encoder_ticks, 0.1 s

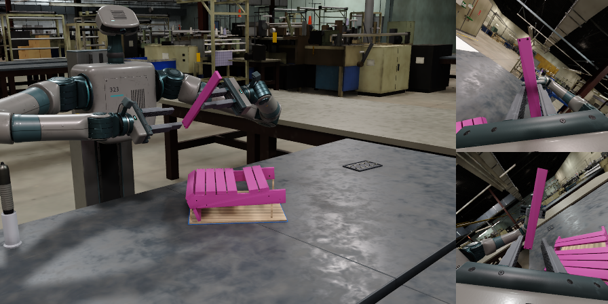R joints 82 60 -88 122 -7 28 -47, 500 -55 312, 0 100 -4, 73 -2 -68, 48. L joints 62 47 -50 114 136 -39 -5, 547 29 364, 0 -100 -1, -71 0 71, 29. Torso joints 614. Base. Camera 1748 -941 582, -72 65 -24, 67 74 -1
2986,2731,1044,3439,1973,2366,1511,48,2748,2583,1475,3351,3590,1604,1991,29,614,0,0,2048

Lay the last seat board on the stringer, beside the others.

2960,2708,1064,3449,1993,2335,1502,48,2765,2563,1456,3348,3566,1624,2011,0,614,0,0,2048
